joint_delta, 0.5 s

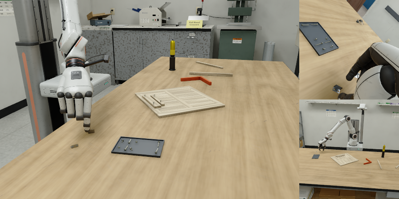R joints 56 17 115 -27 7 27, 422 -514 800, 5 -8 -100, 50 -86 9, 19, tips 21 38 177, 21 95 178, 9 61 105, -14 57 94, -30 56 85. Torso joints 380. Base. Camera 857 -1194 1167, -28 90 -34, 96 29 -1

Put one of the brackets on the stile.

R498500499497504503489t500510500i501491500m500500500r500500500l500500500 B500500500
